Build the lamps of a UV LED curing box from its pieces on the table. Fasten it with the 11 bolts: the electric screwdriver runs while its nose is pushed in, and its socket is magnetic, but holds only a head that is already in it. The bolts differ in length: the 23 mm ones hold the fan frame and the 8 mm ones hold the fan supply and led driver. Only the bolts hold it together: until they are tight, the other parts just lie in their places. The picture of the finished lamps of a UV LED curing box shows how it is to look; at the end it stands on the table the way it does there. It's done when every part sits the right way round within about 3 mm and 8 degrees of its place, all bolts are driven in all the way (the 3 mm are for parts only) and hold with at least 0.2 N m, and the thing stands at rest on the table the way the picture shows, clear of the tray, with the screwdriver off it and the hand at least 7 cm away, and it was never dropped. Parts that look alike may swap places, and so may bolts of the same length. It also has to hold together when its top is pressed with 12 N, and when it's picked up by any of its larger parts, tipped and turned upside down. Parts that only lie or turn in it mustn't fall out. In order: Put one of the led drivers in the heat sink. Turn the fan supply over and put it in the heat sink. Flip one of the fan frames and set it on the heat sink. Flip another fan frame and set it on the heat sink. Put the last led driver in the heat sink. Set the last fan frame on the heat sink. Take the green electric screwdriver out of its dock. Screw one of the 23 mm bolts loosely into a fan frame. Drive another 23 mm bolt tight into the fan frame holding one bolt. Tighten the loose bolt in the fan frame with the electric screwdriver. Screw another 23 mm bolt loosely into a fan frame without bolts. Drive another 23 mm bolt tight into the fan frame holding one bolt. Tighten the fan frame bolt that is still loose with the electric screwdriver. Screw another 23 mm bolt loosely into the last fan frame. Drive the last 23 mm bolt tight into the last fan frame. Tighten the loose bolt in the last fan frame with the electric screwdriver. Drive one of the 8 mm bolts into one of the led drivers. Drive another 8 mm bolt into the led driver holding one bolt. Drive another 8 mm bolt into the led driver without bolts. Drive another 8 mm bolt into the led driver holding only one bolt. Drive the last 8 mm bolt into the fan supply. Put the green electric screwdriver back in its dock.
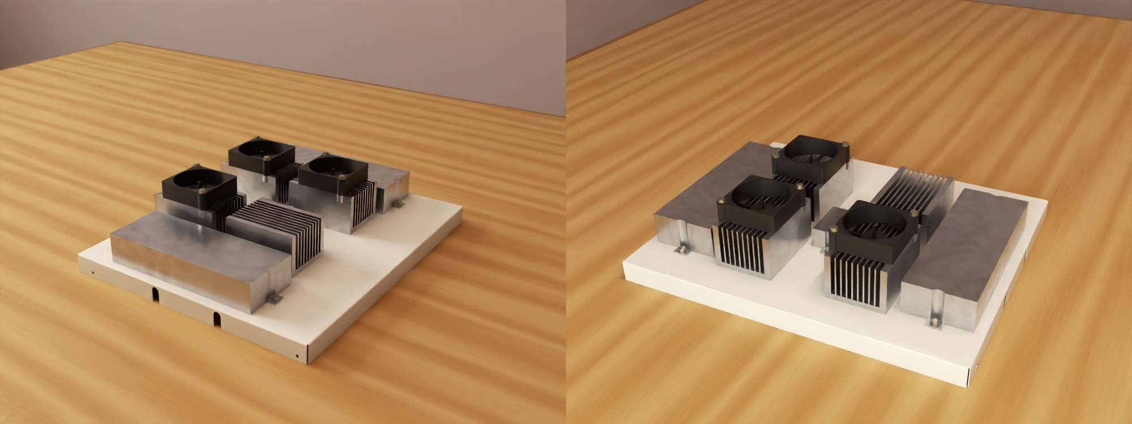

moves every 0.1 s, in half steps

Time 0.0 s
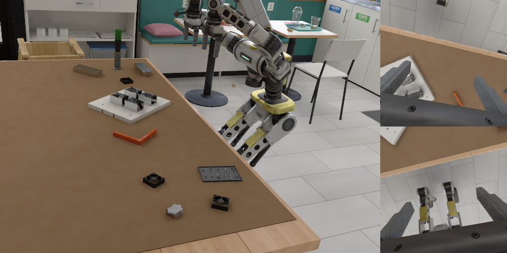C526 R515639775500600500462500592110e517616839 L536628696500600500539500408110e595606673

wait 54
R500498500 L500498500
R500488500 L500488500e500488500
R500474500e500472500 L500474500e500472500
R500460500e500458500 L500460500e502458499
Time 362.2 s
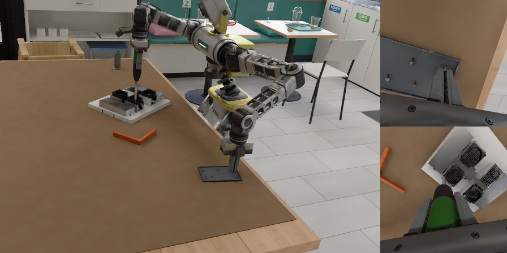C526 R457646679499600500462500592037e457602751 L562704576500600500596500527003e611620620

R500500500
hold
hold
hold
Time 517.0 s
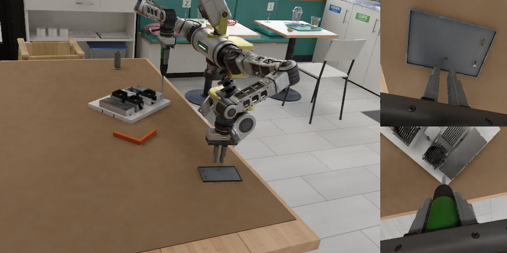C526 R485651718500600499462500592037e452601782 L547698579500600500402500481011e604616615

hold
hold
hold
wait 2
L500500500500500500503
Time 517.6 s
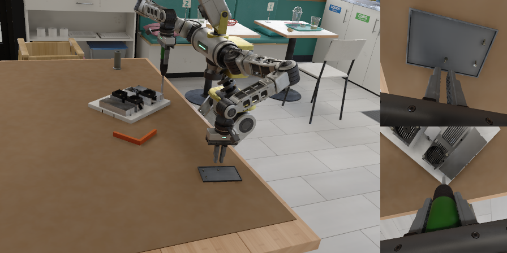C526 R485651718500600499462500592037e452601782 L547698579500600500402500481011e604616615

hold
L500500500500500500497
hold
hold
hold
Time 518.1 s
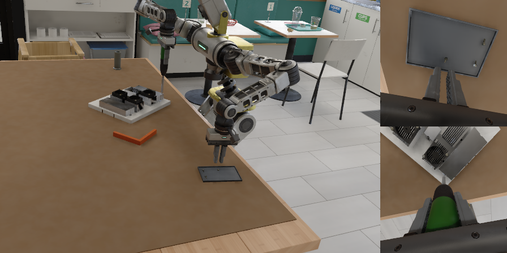C526 R485651718500600499462500592037e452601782 L547698579500600500402500481011e604616615

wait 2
L500500500500500500503
hold
L500500500500500500497
hold
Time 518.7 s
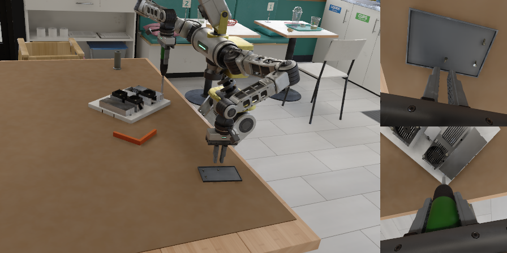C526 R485651718500600499462500592037e452601782 L547698579500600500402500481014e604616615

hold
hold
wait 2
L500500500500500500503
hold
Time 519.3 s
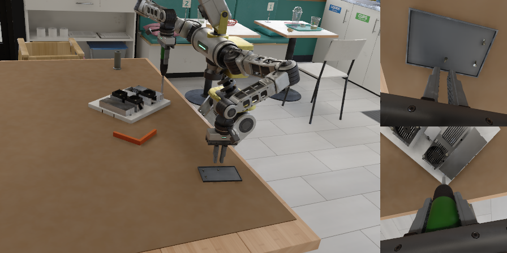C526 R485651718500600499462500592037e452601782 L547698579500600500402500481014e604616615

L500500500500500500497
hold
hold
hold
hold
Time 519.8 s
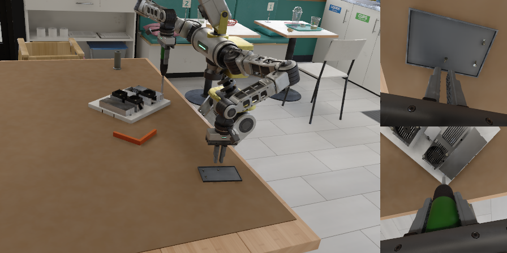C526 R485651718500600499462500592037e452601782 L547698579500600500402500481011e604616615

hold
L500500500500500500503
hold
L500500500500500500497
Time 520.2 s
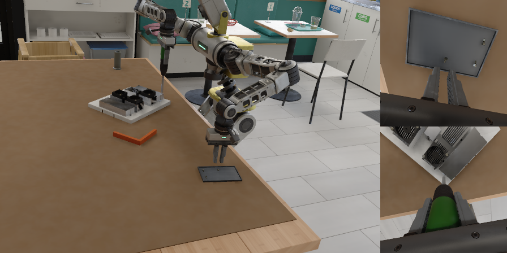C526 R485651718500600499462500592037e452601782 L547698579500600500402500481014e604616615

hold
hold
hold
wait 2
R500500500 L502502499
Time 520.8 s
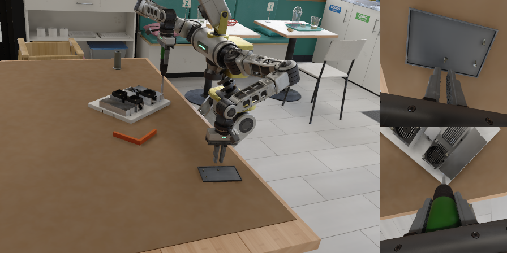C526 R485651718500600499462500592037e452601782 L547698579500600500402500481011e604616615

R500504500 L500506497500502500503
R498512501 L502512496
R498518501 L502516493500504500497
R500524503 L500518494
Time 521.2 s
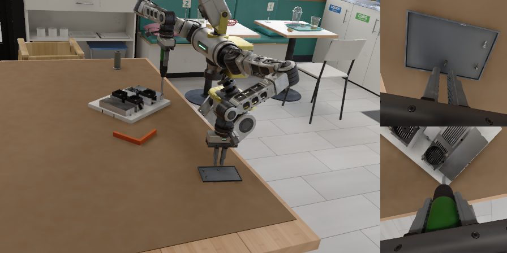C526 R485654718500600499462500592037e452603782 L547700578500600500401500483014e603617615

R500526503500498500500 L499518496500502500500
R498522501 L500516497
R500518500 L502512499
R501514502 L502508499
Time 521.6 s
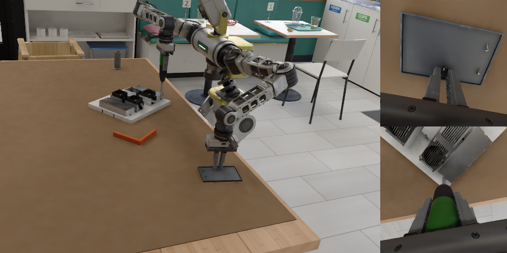C526 R485659719500600499461501592037e450606782 L547704577500600500401500484011e602618614

R498510501 L500506500
R498506501 L501504502500500500503
R498506501
R498508501 L500500500
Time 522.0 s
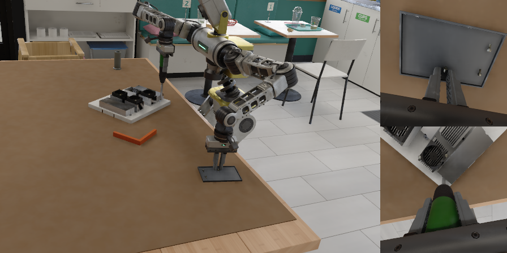C526 R485661719500600499461501592037e450607783 L547704578500600500401500484011e602618614

hold
L500500500499500498503
R500500497 L500500500500500500497
R502500499
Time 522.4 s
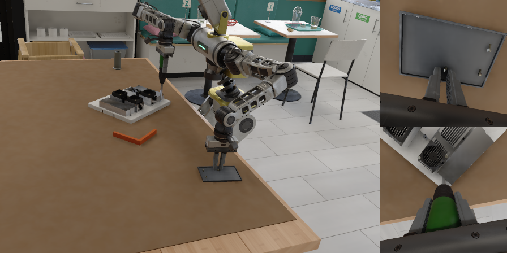C526 R484661719500600499461500592037e450607782 L547704578500600500401500484011e602618614

L499500498500500500500
R501500502500500500500
hold
hold
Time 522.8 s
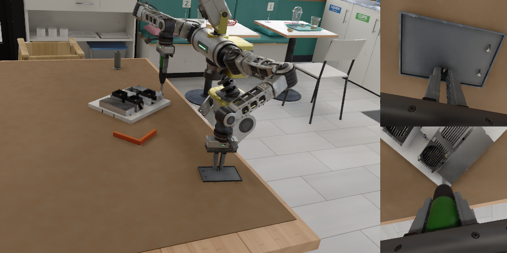C526 R485661719499600499461500592037e450607782 L547704577500600500401500484011e602618614

L500500500500500500503
hold
R501502502 L500500500500500500497
L500500500500500500497
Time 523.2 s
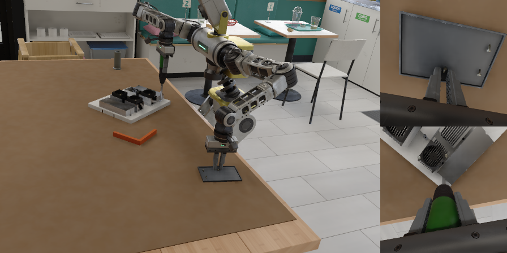C526 R485661719499600499461500592037e450607782 L547704577500600500401500484011e602618614

hold
R501500502
hold
R500500500
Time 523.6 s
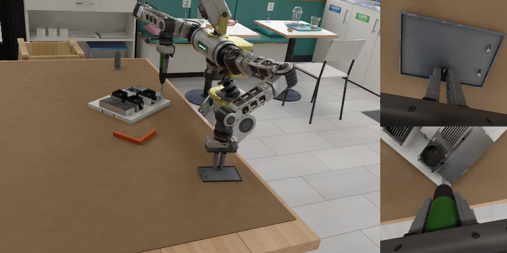C526 R485661719499600499461501592037e450607783 L547704577500600500401500484011e602618614

R500498500
L500500500500500500503
L500500500500500500503
L500500500500500500497
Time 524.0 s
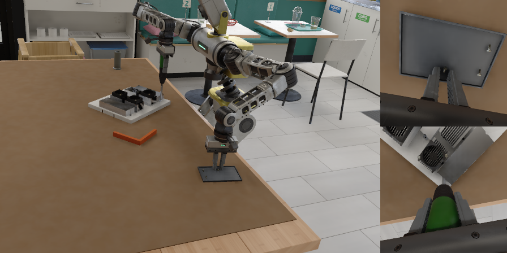C526 R485661719499600499461500592037e450607782 L547704577500600500401500484014e602618614

hold
hold
hold
hold
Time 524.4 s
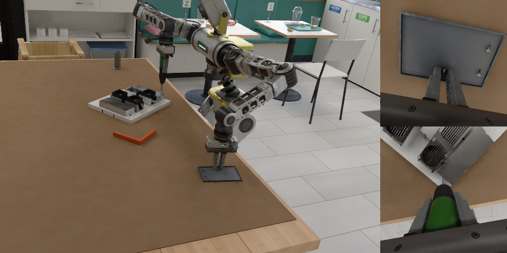C526 R485661719499600499461500592037e450607782 L547704577500600500401500484011e602618614

hold
L500500500500500500503
hold
L500500500500500500497
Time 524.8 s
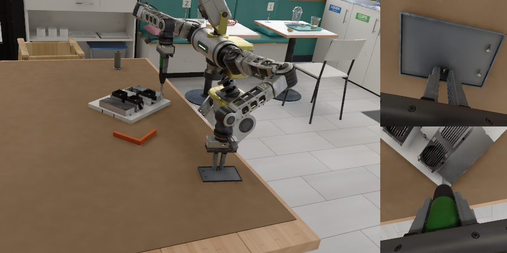C526 R485661719499600499461500592037e450607782 L547704577500600500401500484014e602618614

hold
hold
hold
hold
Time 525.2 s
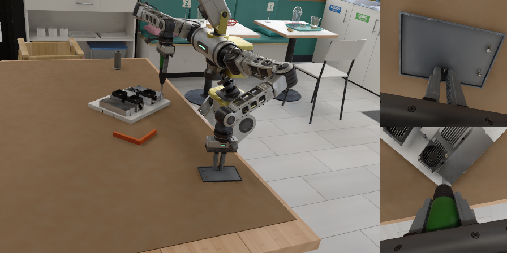C526 R485661719499600499461500592037e450607782 L547704577500600500401500484011e602618614

hold
L501500502500500500503
R500502500
R500504500
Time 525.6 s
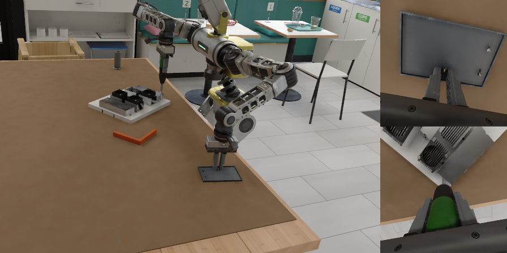C526 R485661719499600499461500592037e450607782 L547704578500600500401500484011e602618614

R500508500
R500510500 L500500500500500500503
L500500500500500500503
R501506502 L500500500500500500497
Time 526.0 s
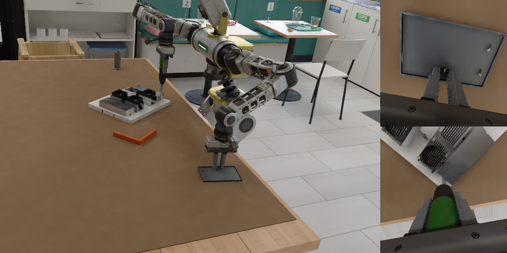C526 R485662719500600499461500592037e450607782 L547704578500600500401500484014e602618614

hold
L500500500500500500497
R500506500
L500500500500500500497
